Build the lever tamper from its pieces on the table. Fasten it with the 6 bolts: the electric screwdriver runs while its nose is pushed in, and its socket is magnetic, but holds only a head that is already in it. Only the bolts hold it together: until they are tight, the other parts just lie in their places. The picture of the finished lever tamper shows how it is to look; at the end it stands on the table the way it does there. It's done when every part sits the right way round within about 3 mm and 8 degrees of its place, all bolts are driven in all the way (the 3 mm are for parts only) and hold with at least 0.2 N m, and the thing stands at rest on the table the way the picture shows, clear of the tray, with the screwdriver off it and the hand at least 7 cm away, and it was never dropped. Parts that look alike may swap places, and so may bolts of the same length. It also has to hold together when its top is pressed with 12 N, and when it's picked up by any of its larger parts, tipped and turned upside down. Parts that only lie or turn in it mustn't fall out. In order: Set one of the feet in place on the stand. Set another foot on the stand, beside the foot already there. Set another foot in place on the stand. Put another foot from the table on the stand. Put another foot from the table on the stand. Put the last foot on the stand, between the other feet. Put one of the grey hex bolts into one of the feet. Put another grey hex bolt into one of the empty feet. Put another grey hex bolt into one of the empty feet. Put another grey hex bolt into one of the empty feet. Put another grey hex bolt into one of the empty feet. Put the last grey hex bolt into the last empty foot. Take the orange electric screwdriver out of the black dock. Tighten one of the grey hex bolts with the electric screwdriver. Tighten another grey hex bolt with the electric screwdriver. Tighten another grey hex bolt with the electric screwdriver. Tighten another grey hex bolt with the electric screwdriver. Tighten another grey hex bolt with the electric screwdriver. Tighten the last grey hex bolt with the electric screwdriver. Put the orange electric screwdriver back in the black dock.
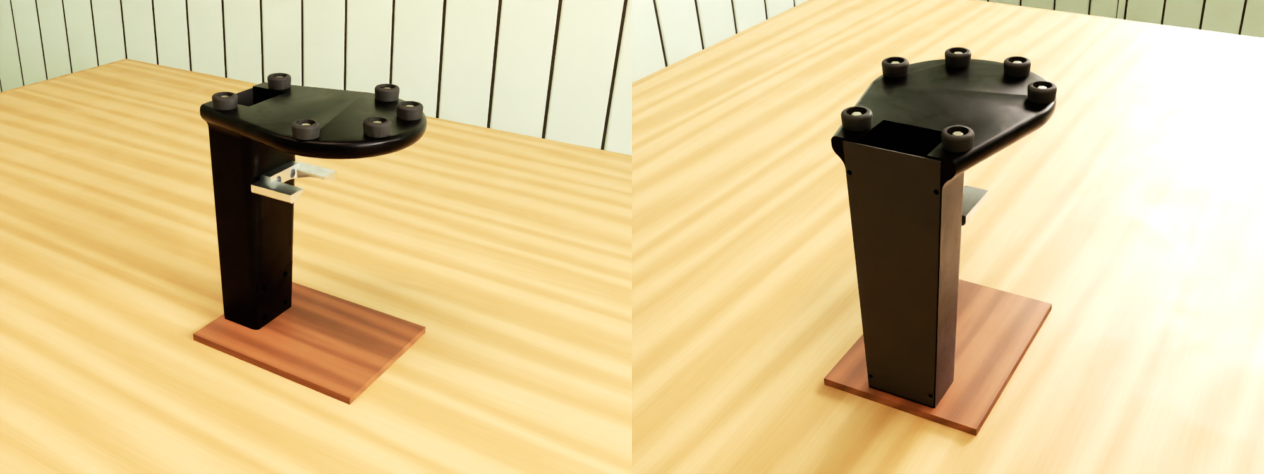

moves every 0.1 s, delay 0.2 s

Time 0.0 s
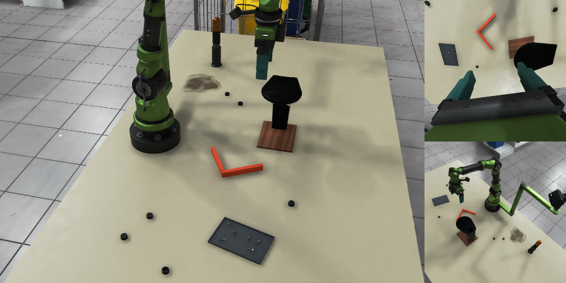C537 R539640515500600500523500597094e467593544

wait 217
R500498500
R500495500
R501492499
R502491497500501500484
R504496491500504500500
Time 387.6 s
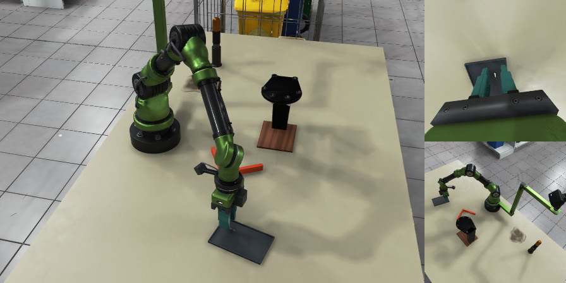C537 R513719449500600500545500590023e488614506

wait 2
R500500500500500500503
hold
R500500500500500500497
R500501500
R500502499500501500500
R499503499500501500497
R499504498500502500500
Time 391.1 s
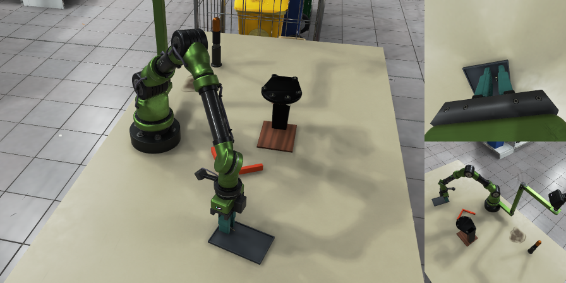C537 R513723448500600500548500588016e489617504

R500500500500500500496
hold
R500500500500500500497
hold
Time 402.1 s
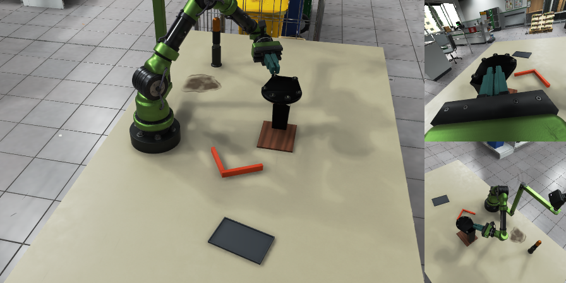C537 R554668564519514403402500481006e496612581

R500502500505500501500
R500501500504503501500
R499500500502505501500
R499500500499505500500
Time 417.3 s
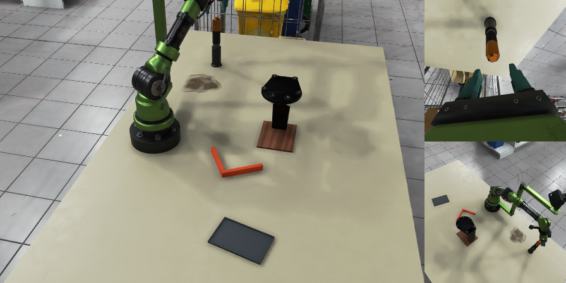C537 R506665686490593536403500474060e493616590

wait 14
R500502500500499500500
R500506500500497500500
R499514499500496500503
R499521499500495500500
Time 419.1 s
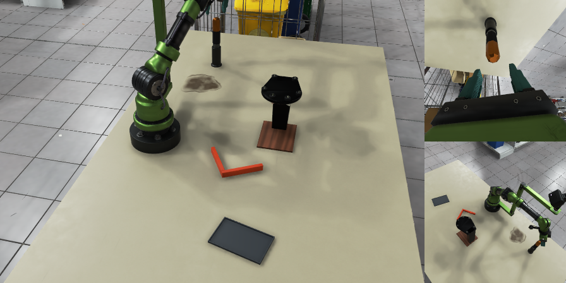C537 R506666686490593536404500472060e493617590

R499527499500494500493
R499531500500495500500
R499532500500497500486
R499529500
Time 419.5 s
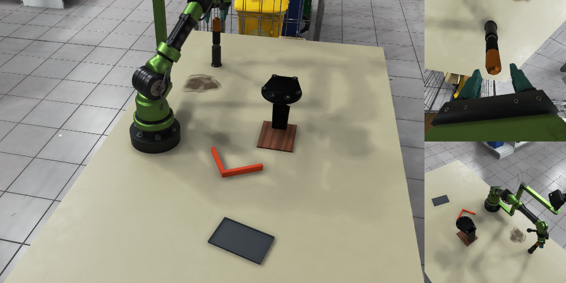C537 R505678686487593535406500465063e496619590

R500525500500500500494
R501519500
R501512500
R501506500
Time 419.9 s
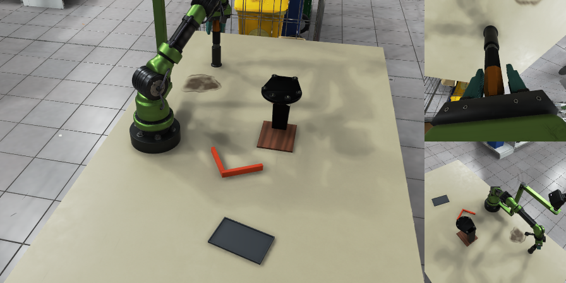C537 R505689686486593535407500464048e498621591

R501502500
hold
R500500500500500500460
R500500500500500500460
R500500500500500500460
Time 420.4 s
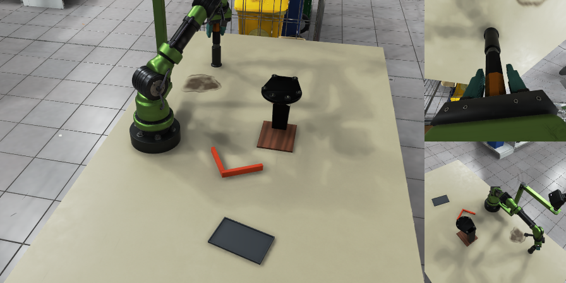C537 R506690686486593534407500464048e499622591

hold
R500500500500500500460
R500500500
hold
hold
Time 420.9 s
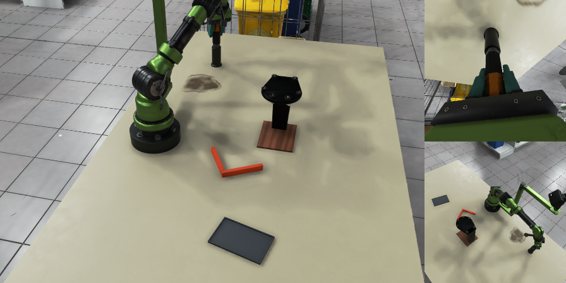C537 R506690686486593534407500464035e499622591

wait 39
R500497500
R499492500
R499484500
R499476500
R500469500
R501464501
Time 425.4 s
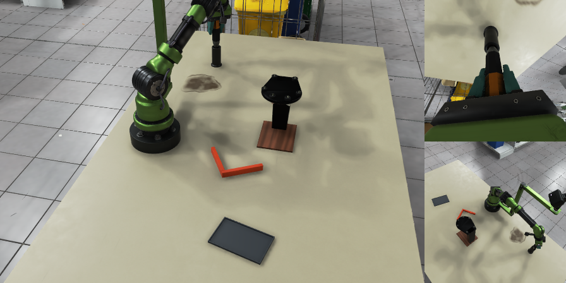C537 R505685686486593534407500464035e497620591

R502462501
R502463498501501500500
R505467486502504501500
R509472472502507501500
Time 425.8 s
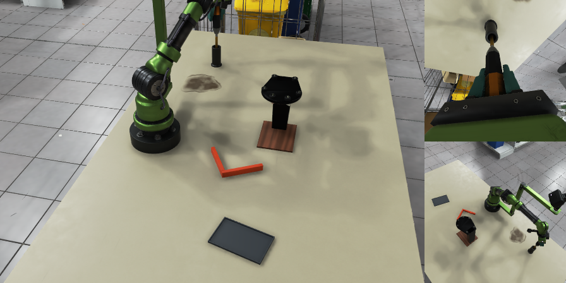C537 R506669686487593535407500464035e494617590

R512476462503508501500
R512479457503509501500
R513481456502510500500
R513482457501511500500
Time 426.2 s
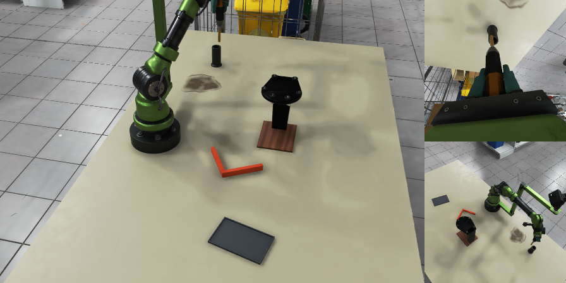C537 R511658671490591541403500476035e491606574

R514483458500511500500
R514483458500510500500
R513484458500510500500
R512484457500510501500
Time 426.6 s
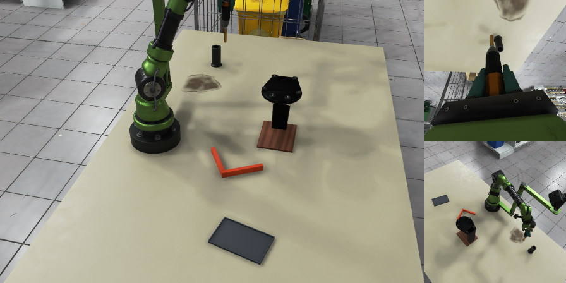C537 R517651653497590543400500492035e481597560

R511485457499510500500
R511485457498511500500
R512486457498511500500
R513486458499511500500
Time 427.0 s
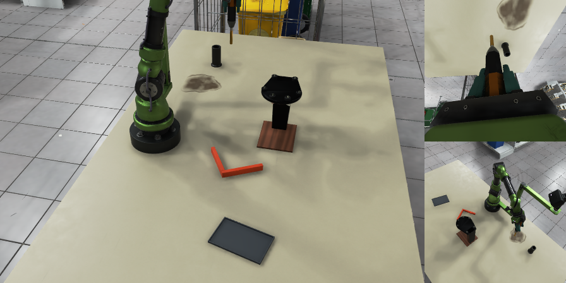C537 R522644634504590543400500508035e466593554

R514486458499511501500
R514486458498511501500
R514487457498512500500
R514487456498512500500
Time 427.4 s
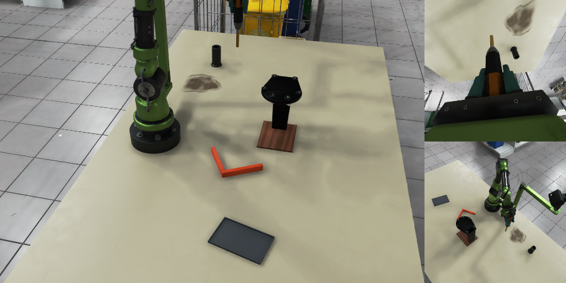C537 R528638616510591540403500524035e456592553

R516489455497512501500
R517490455497513501500
R516492454498514501500
R514494454498514501500
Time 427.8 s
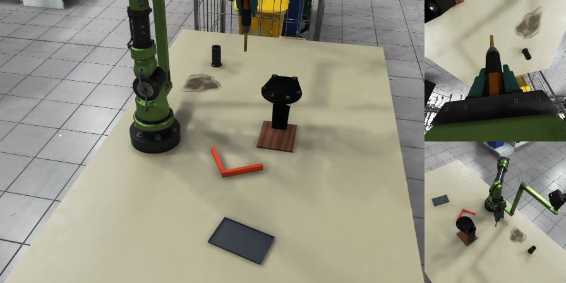C537 R535634597516593534409500542035e452592553

R515497454498514501500
R516498454498515501500
R517499454498516501500
R516500456498516501500
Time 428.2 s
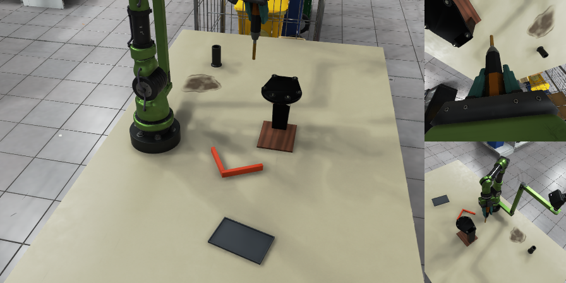C537 R542632577522594528421500561035e453592553

R514503457499517501500
R512504460499517501500
R509507467499515501500
R506508475500512500500
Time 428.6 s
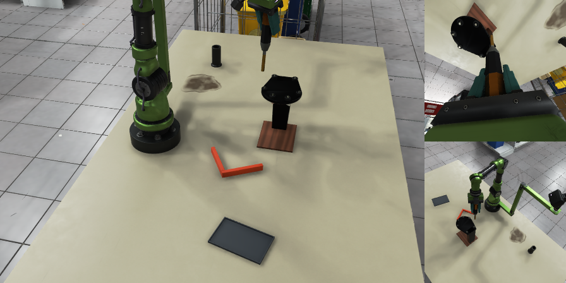C537 R549634558526594520438500579035e456592551

R503506483500508499500
R501504490500504499500
R501501495
R500500498500501500500
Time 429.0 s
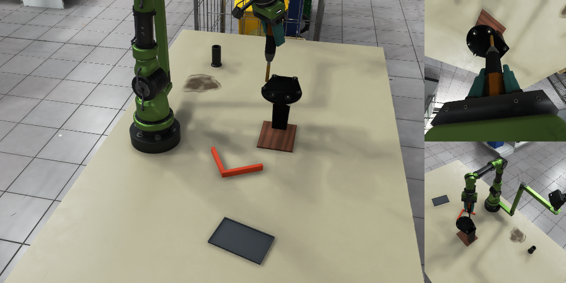C537 R550637550529594517449501586035e457592550

hold
hold
hold
hold
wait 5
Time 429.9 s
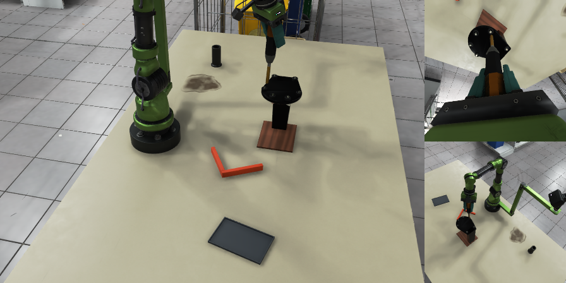C537 R550637550529594516450501587035e457592550

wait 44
R499500499
R497501498
R496503497
R496503497
R497503498
R498502499
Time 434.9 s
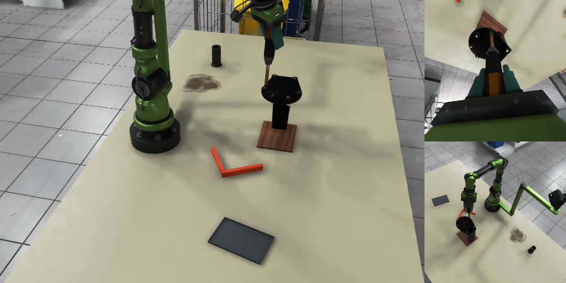C537 R549638549529594516450501587035e455592551

R499502500
R499502500
R499501501
R499501501
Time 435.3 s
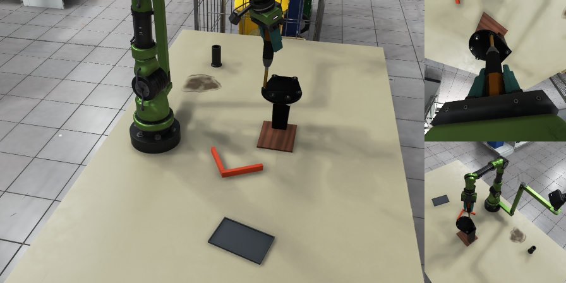C537 R549640548529594516450501587035e455592551

R500502500
R500502500
hold
hold
R500502500
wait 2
